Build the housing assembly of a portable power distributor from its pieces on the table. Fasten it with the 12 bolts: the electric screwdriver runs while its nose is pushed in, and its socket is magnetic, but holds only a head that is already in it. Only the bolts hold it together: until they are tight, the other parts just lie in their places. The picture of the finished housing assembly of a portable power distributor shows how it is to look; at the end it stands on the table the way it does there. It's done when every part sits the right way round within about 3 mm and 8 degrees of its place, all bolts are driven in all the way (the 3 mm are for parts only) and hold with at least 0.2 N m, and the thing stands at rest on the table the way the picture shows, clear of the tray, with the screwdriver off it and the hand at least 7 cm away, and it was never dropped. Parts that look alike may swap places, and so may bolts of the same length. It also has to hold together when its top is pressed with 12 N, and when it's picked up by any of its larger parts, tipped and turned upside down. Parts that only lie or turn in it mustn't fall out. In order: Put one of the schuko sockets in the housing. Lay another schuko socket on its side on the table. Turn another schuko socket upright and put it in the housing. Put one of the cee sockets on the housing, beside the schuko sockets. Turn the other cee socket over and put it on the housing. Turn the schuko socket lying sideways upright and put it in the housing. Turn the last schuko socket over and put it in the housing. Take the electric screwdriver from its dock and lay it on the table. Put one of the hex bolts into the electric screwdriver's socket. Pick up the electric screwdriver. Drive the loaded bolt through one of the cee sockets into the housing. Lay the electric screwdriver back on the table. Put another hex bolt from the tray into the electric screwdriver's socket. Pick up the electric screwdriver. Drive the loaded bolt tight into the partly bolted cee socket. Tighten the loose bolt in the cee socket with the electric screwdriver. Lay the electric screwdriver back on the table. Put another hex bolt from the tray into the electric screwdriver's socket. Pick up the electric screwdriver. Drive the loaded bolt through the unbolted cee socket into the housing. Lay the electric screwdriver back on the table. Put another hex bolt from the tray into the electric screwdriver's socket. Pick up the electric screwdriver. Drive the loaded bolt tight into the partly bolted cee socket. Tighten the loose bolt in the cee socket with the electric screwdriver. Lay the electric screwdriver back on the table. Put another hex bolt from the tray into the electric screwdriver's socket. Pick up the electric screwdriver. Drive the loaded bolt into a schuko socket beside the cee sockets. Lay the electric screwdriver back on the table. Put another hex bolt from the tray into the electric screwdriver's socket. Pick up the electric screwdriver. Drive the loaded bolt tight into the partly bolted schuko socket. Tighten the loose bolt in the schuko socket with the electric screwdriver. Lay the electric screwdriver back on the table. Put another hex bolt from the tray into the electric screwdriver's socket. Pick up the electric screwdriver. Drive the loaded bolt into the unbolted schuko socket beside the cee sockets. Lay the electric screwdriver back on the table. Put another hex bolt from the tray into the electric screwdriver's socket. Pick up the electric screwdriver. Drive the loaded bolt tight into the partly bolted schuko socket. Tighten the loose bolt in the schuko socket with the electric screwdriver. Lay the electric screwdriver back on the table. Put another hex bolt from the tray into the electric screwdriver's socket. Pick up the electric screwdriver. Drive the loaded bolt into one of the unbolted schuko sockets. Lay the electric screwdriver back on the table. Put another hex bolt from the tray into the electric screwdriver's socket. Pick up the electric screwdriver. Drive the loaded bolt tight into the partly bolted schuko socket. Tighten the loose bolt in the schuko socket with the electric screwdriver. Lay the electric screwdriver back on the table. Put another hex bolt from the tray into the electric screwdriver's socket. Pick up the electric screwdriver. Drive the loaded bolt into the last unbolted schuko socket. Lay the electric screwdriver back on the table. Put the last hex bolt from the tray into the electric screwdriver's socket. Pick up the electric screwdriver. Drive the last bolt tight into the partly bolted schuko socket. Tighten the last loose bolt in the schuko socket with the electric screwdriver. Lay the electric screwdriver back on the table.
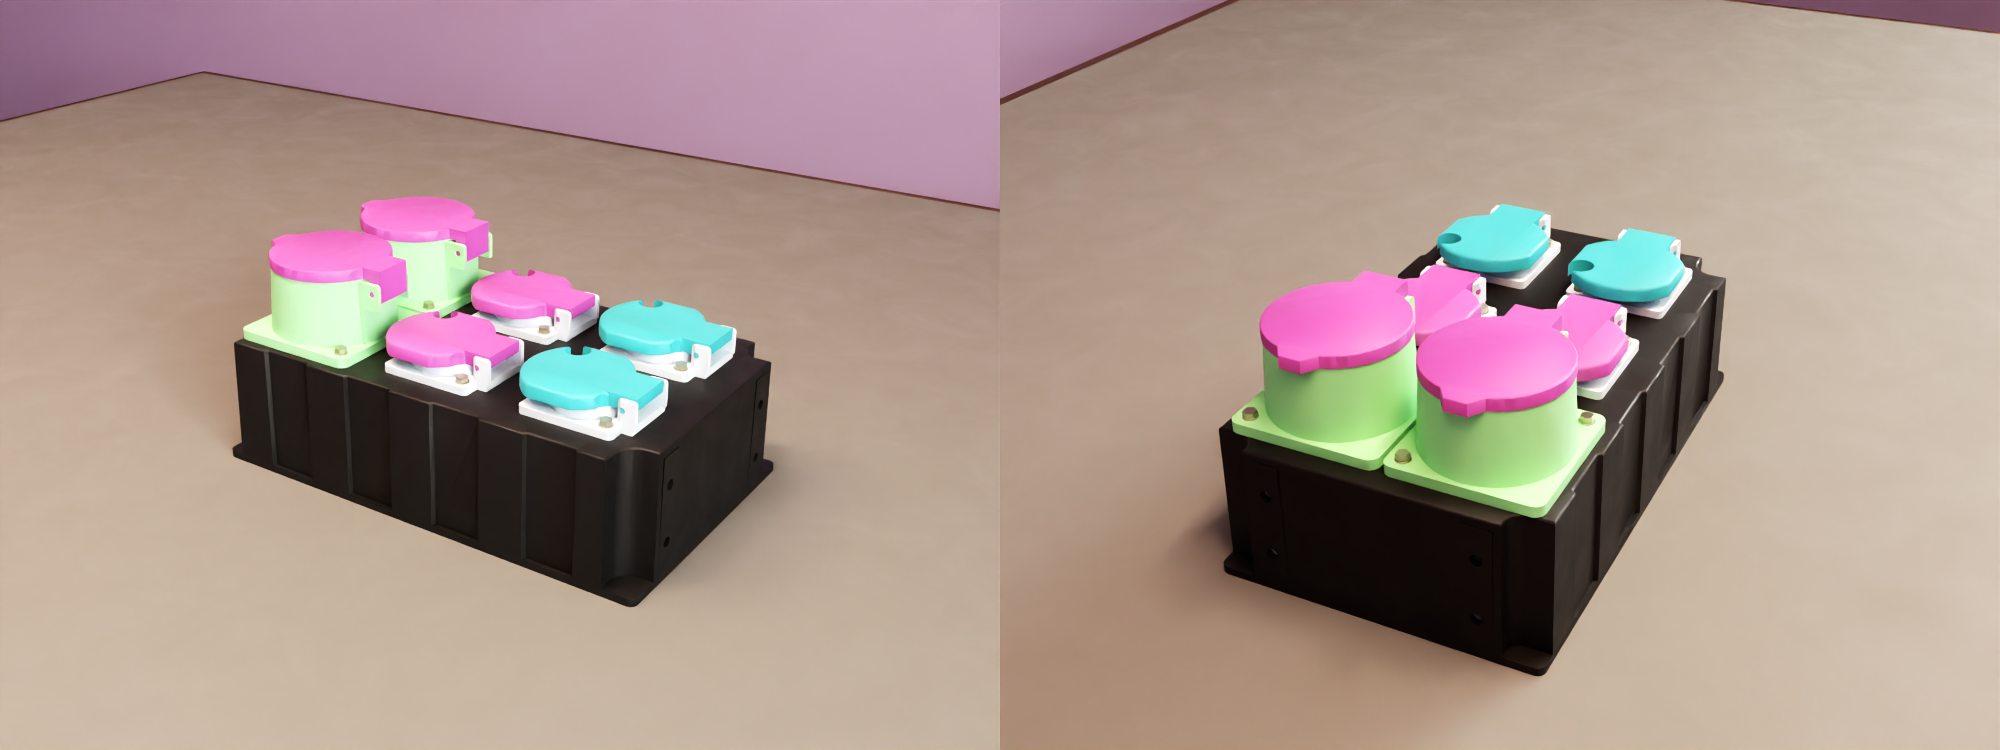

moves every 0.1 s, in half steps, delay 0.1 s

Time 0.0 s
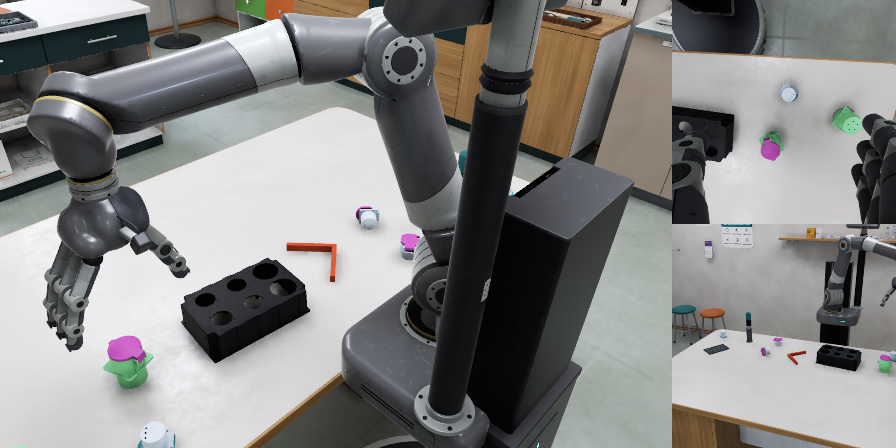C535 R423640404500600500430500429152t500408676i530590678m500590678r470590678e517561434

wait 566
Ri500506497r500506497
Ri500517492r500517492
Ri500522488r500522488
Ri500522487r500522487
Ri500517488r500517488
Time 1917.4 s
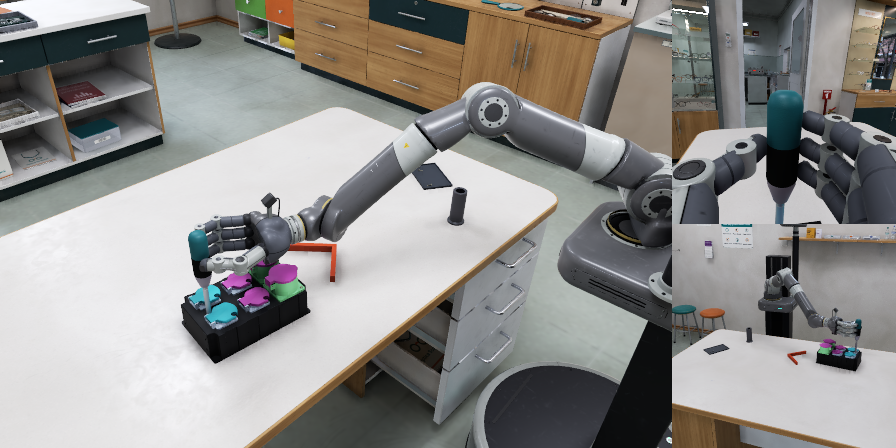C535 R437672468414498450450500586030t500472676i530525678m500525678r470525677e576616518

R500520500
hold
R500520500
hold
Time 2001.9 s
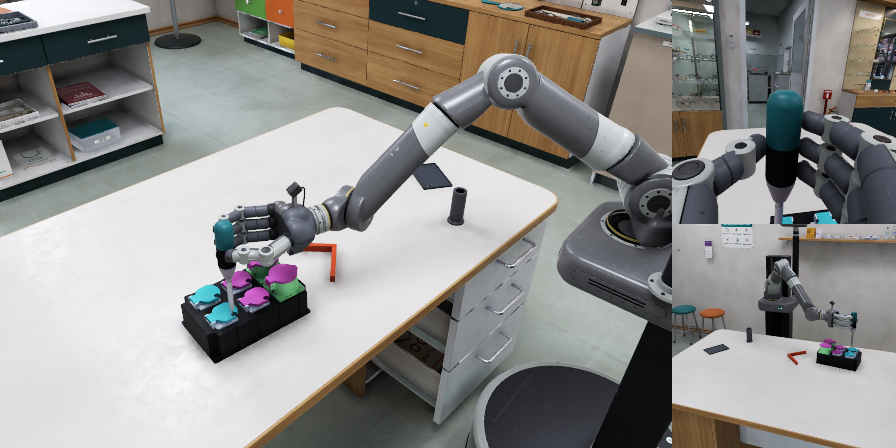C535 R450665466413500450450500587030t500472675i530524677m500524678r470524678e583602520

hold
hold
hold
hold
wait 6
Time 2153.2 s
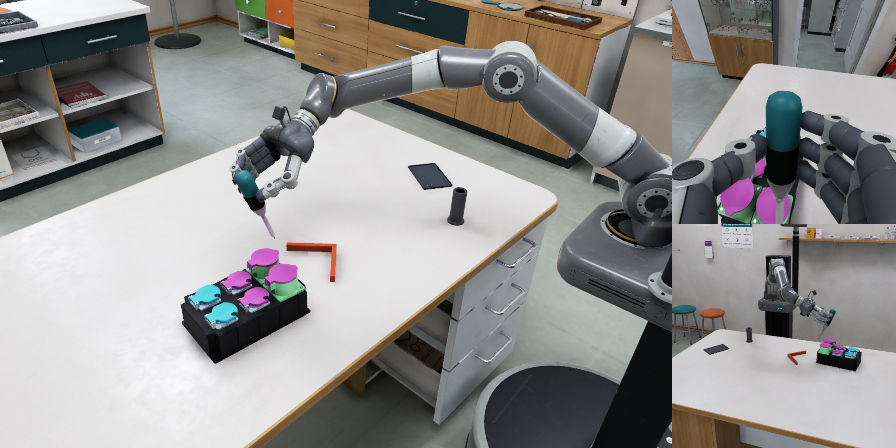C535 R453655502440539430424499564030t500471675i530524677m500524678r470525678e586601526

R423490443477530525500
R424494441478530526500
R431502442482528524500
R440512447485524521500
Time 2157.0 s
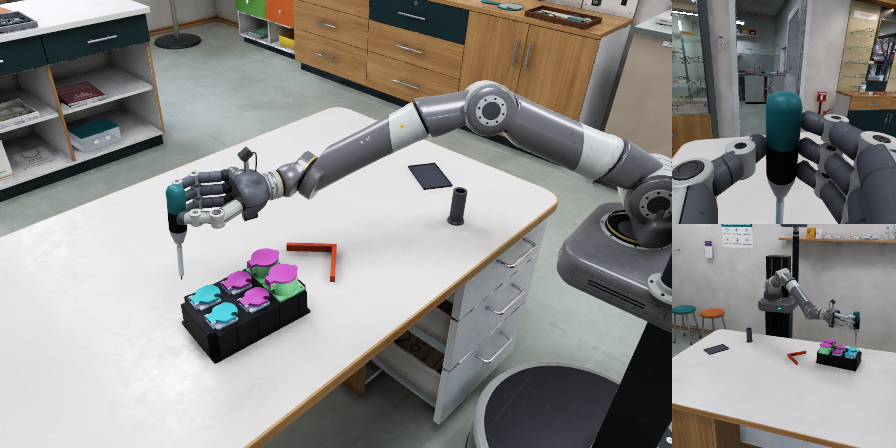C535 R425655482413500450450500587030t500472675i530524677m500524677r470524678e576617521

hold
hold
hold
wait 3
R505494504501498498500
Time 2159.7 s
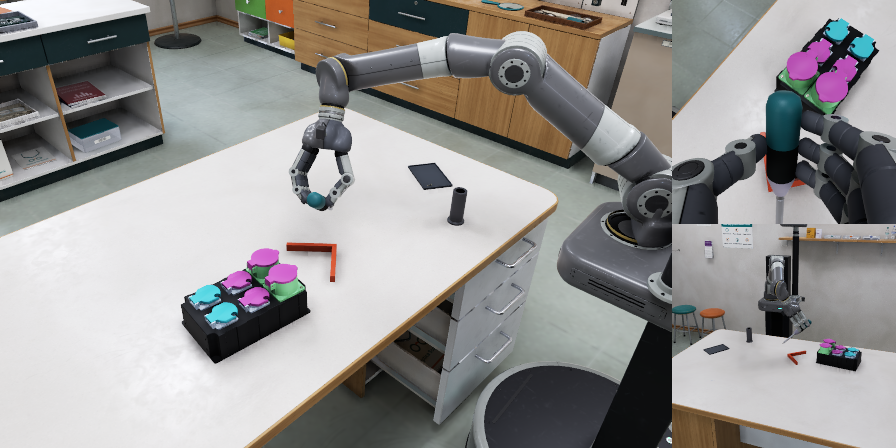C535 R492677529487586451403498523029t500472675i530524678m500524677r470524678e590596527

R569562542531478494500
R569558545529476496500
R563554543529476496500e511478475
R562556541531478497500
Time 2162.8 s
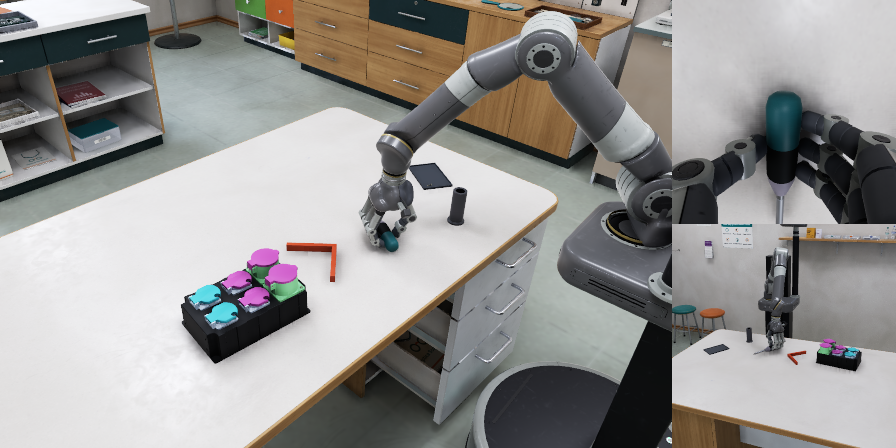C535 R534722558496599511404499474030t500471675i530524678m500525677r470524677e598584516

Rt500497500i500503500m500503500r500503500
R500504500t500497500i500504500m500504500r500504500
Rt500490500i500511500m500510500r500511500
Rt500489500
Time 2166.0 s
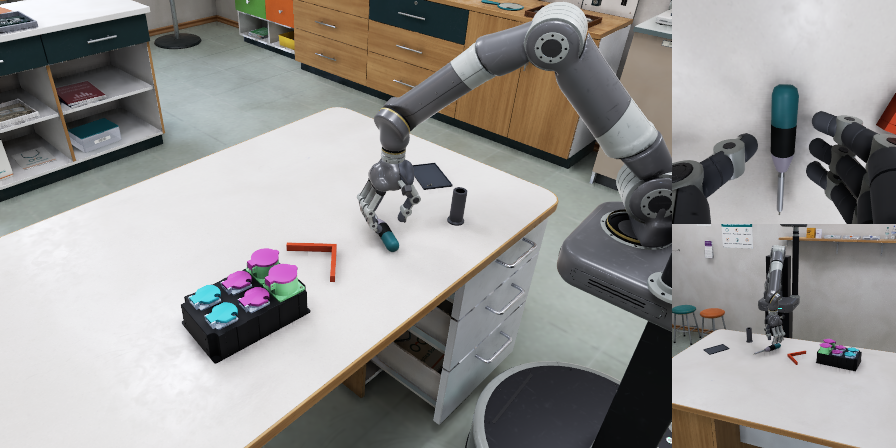C535 R535710559500600501404500473054t500460675i530537678m500537678r470537678e602580519

hold
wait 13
R500506500
R501516498
R500526497
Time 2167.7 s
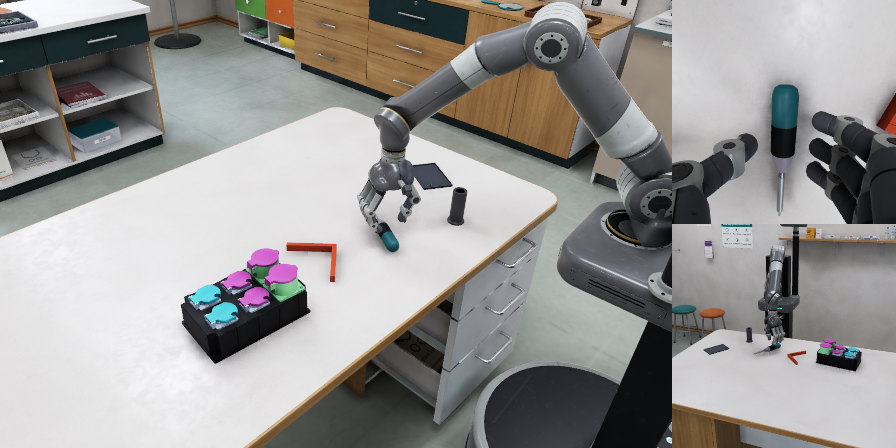C535 R535711559500600500404500473054t500460675i530537678m500537678r470537678e602580519

R498534499
R498538499
R497538500
R499530502
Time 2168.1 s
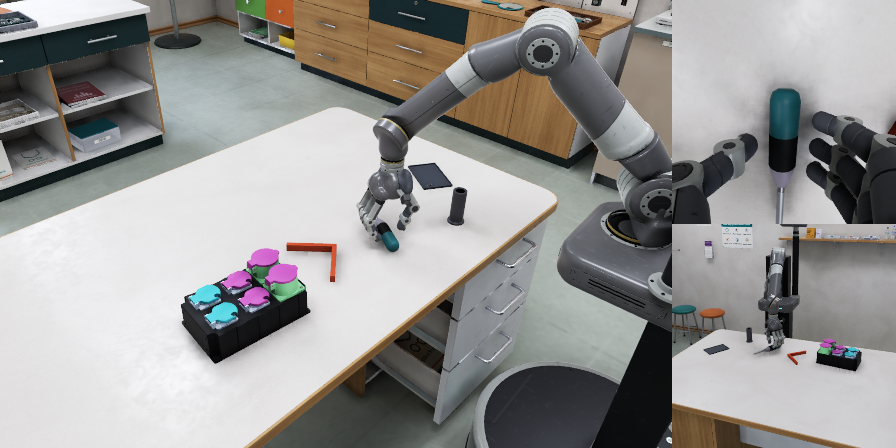C535 R534718558500600500404500473054t500460675i530537678m500537678r470537678e599583520

R499518502
R500508500
hold
hold
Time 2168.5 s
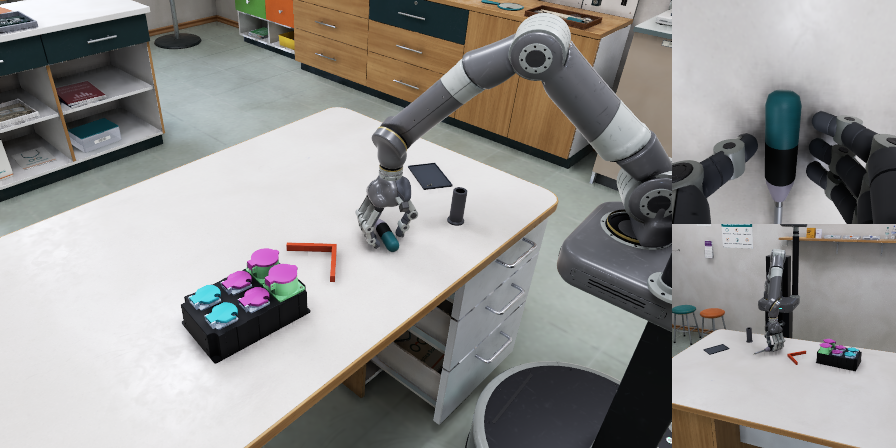C535 R534722558500600500404500473054t500460675i530537678m500537678r470537678e597586521

Rt500502500i500498500m500498500r500498500
Rt500504500i500495500m500496500r500496500
hold
Rt500504500i500495500m500496500r500496500
Rt500504500i500495500m500496500r500496500
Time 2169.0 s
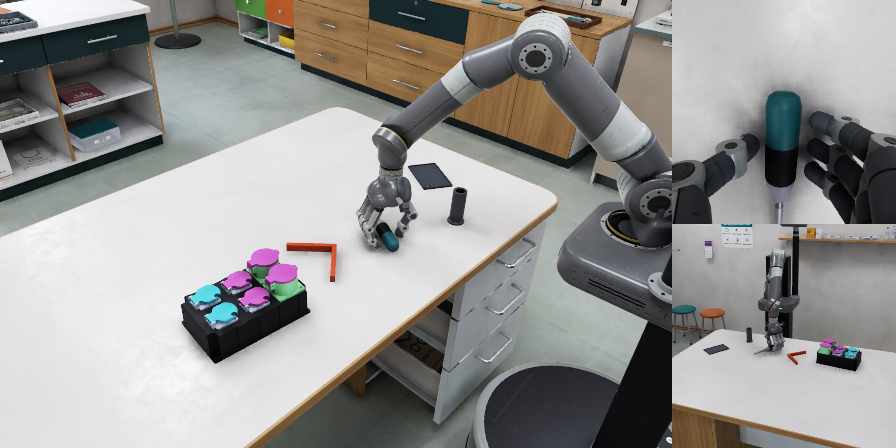C535 R534722558500600500404500473048t500463675i530533678m500534678r470534678e597586521

Rt500504500i500495500m500496500r500496500
Rt500504500i500495500m500496500r500496500
Rt500504500i500496500m500496500r500496500
Rt500504500i500496500m500496500r500496500
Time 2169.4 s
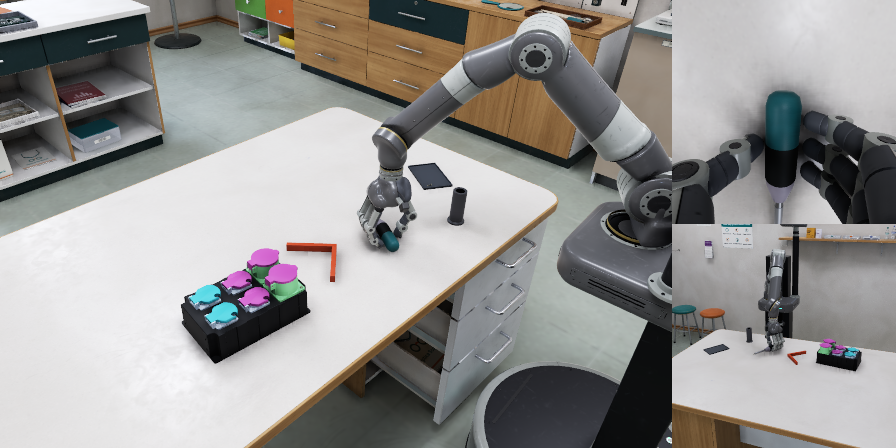C535 R534722558500600500404500473040t500467675i530528678m500530678r470530678e597586521

Rt500504500i500496500m500496500r500496500
Rt500499500i500496500m500496500r500496500
Ri500501500m500496500r500496500
Rt500502500i500499500m500501500r500500501
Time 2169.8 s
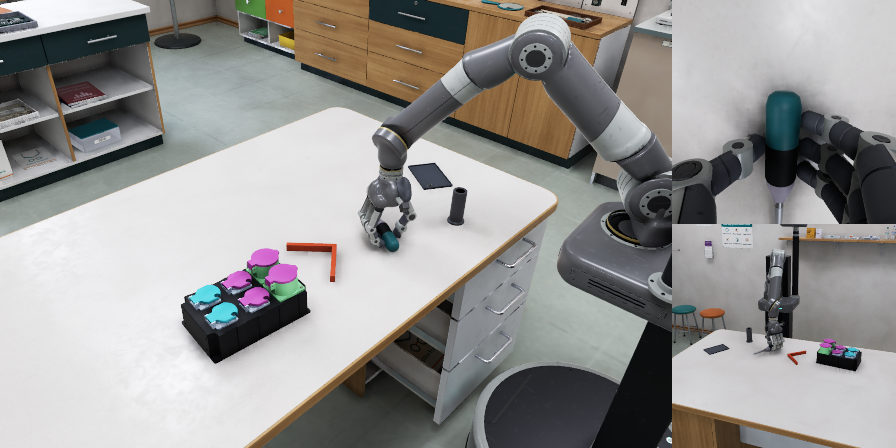C535 R534722558500600500404500473034t500468676i530525678m500525678r470525678e597586521

R502500501498500499500t500513497i500494498m500497499r500496499
Rt500523493i500488496m500492497r500491497
Rt500526490i500486495m500488496r500488495
Rt500524491m500487496r500487496
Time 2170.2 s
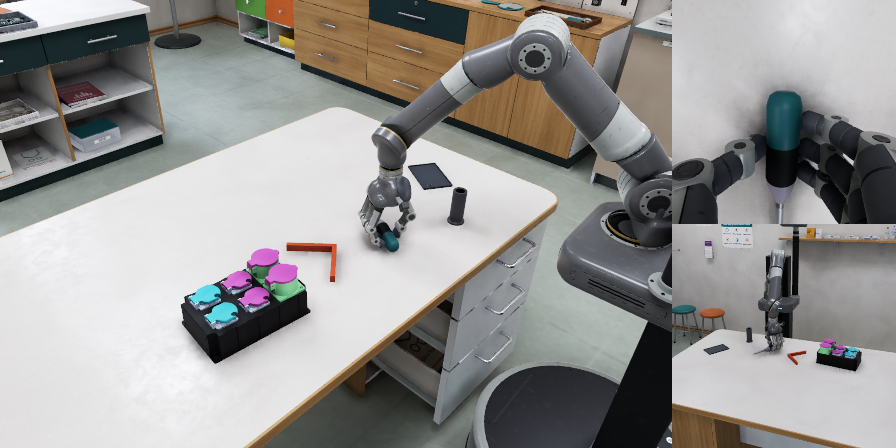C535 R534722558500600500404500473031t500471675i530524678m500525677r470525678e597586522

Rt500524491i500484495m500486496r500486496
hold
hold
Rm500487496
Ri500485495
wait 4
Rr500486495
hold
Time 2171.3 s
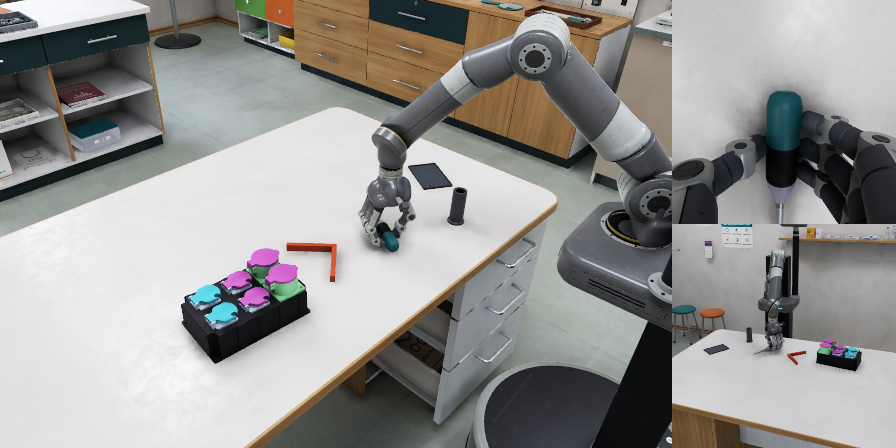C535 R534722558500600500404500473030t500472675i530524678m500524677r470525678e597586522

hold
hold
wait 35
Rt500523492
hold
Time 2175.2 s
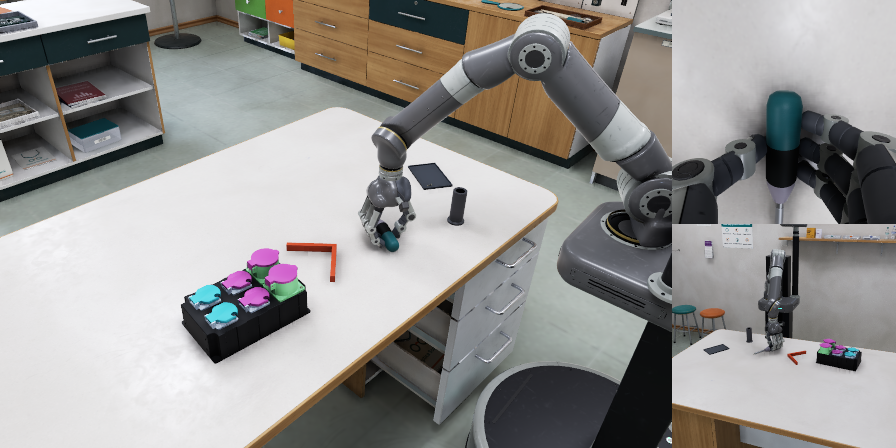C535 R534722558500600500404500473030t500472675i530524678m500524677r470524678e597586522

hold
Rr500486495
hold
hold
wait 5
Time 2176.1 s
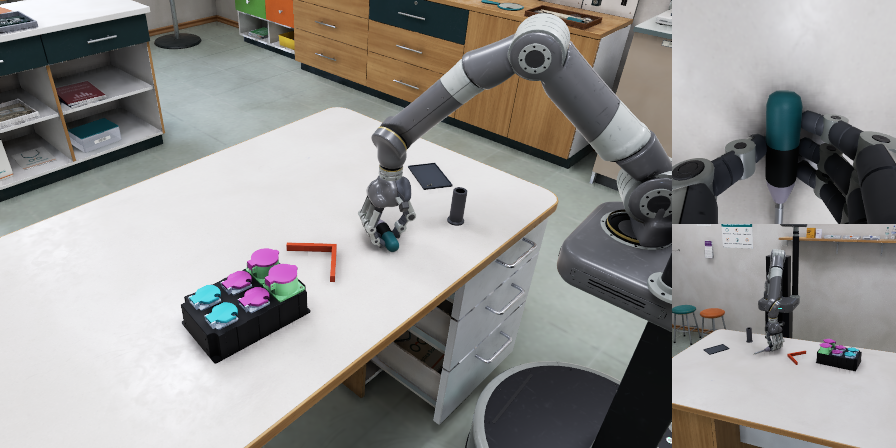C535 R534722558500600500404500473030t500471675i530524678m500524677r470524678e597586522

hold
hold
hold
hold
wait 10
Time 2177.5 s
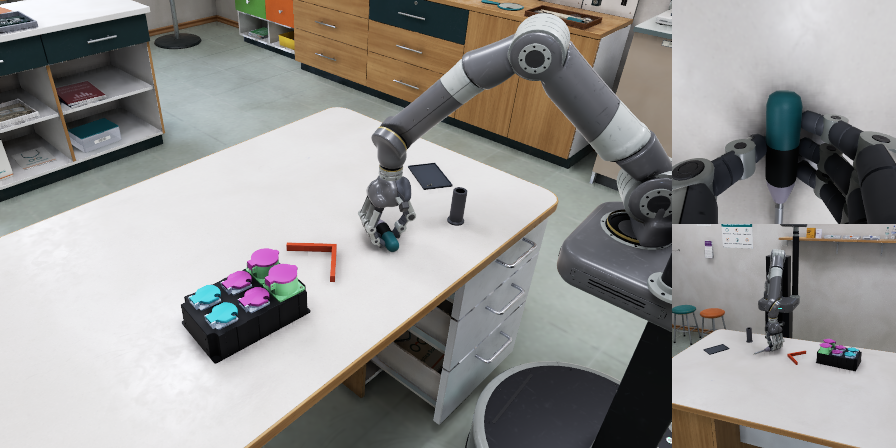C535 R534722558500600500404500473030t500471675i530524678m500524677r470524678e597586522

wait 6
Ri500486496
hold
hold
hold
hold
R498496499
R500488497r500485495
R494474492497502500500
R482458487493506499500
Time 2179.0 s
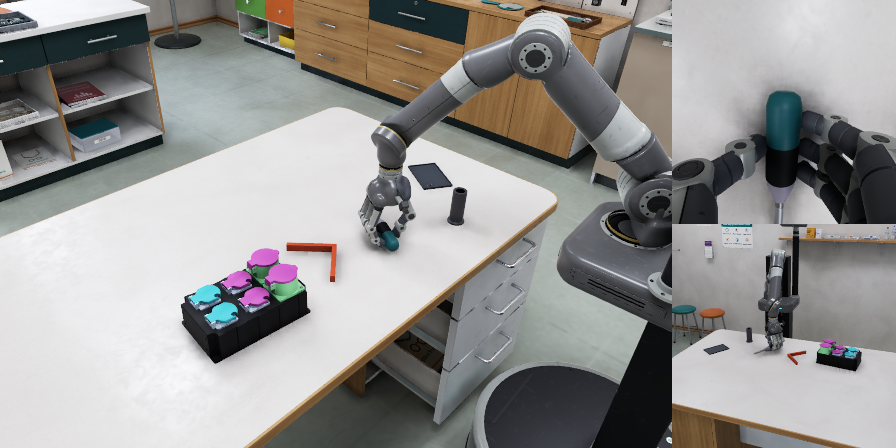C535 R534720557500600499404500473030t500471675i530524678m500524677r470524678e597585522

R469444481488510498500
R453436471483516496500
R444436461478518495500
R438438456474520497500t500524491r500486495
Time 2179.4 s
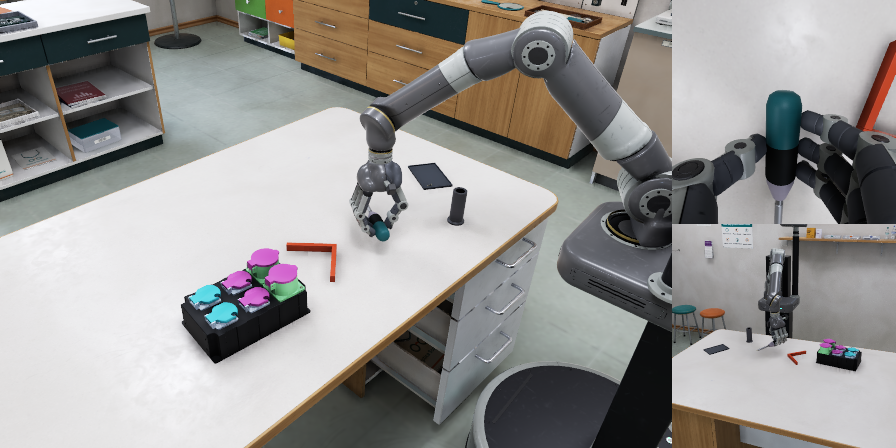C535 R526709552502599488402500482030t500471675i530524678m500524677r470524678e598585522

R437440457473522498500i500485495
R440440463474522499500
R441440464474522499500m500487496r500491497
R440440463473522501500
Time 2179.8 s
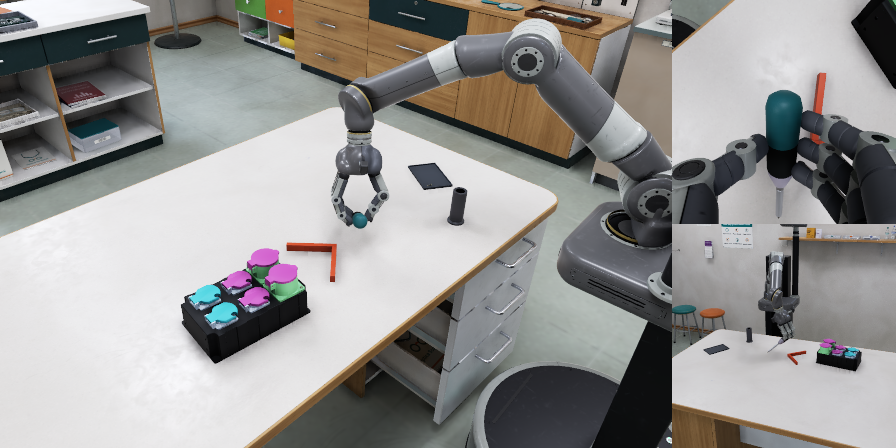C535 R511694542499594467400500501028t500472675i530524678m500523677r470520676e594590526

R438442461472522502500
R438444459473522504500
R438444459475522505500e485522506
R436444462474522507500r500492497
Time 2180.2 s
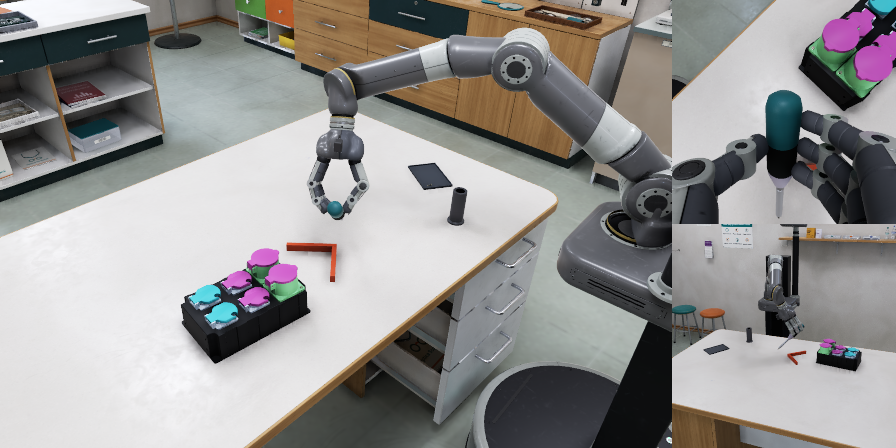C535 R498683533492587452401500515028t500472675i530524678m500523678r470520676e591594529

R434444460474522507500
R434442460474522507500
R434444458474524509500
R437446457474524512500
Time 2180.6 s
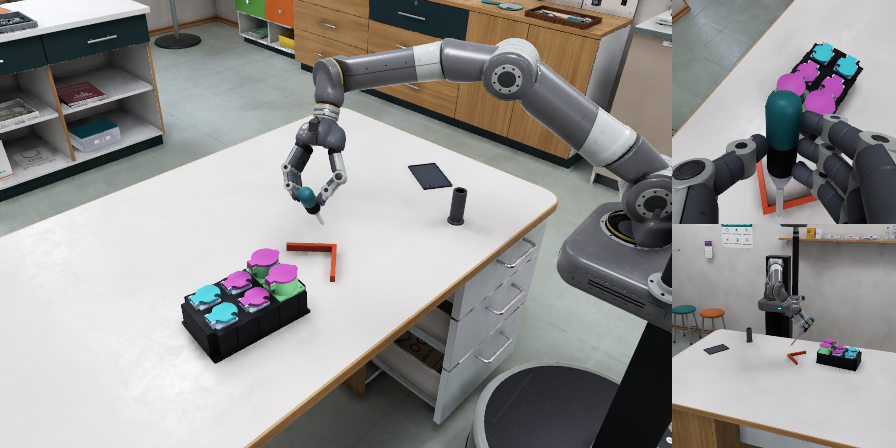C535 R482669523478574437406500533028t500472675i530524678m500523678r470520676e587601530

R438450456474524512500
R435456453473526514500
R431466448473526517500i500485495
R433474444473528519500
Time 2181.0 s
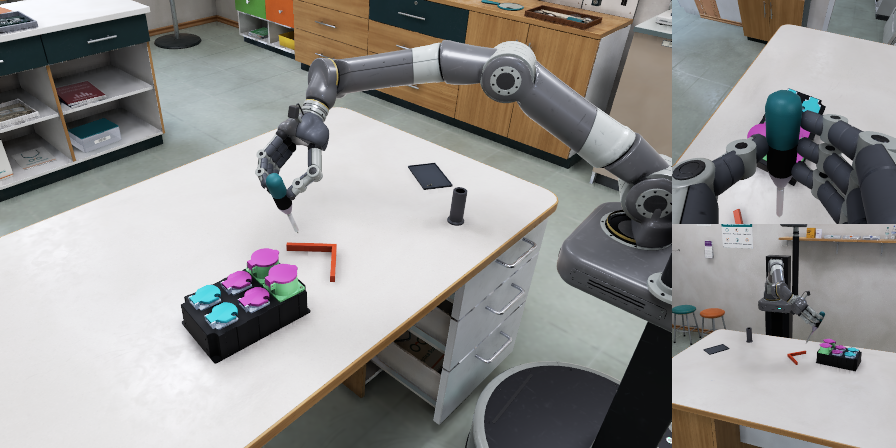C535 R469660514462560430412500548028t500472675i530524678m500523678r470520676e587601530

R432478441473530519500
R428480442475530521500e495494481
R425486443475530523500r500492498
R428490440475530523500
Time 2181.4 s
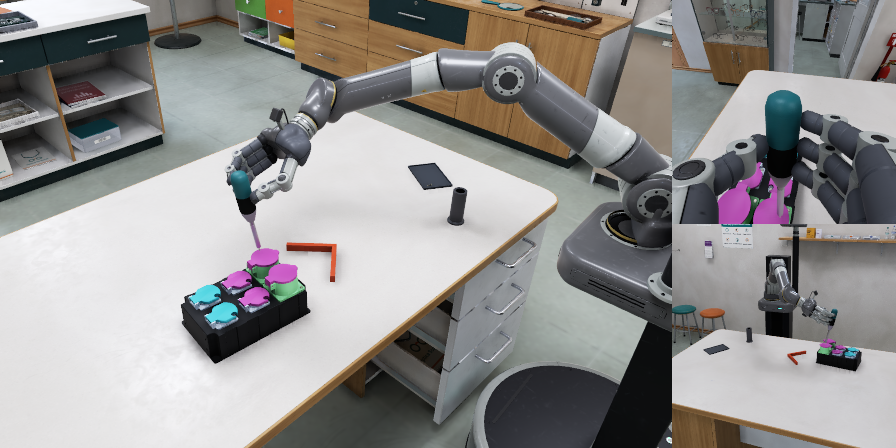C535 R452655501440539430424499565028t500472675i530524678m500523678r470520676e586601527

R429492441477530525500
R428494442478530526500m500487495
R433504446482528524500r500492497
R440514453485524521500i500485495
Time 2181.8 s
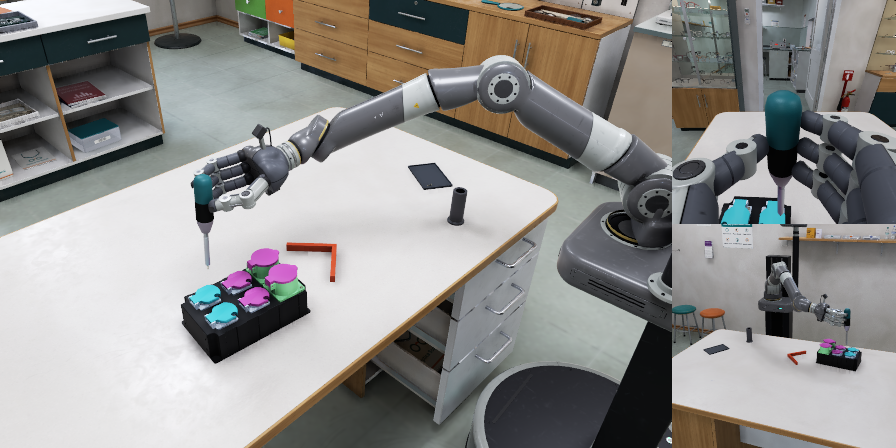C535 R434653487420512441440500580028t500473675i530524678m500523678r470521677e581608525

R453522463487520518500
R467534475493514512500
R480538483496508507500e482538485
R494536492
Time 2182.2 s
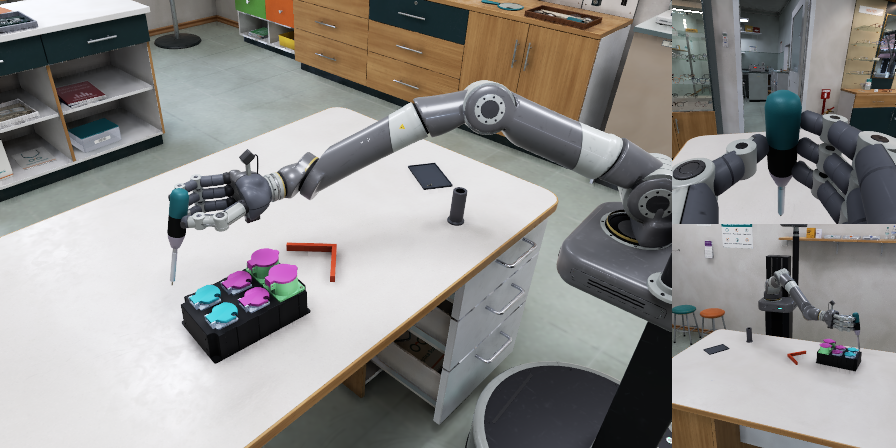C535 R426659482414501448448500586027t500473675i530523678m500523677r470520677e576617523

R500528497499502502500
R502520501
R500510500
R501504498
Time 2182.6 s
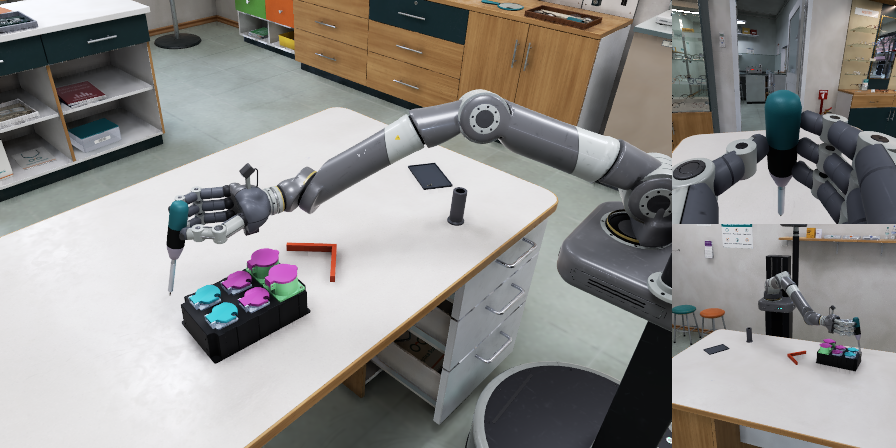C535 R425664481414500450450500586027t500473675i530523678m500523677r470520677e574622522

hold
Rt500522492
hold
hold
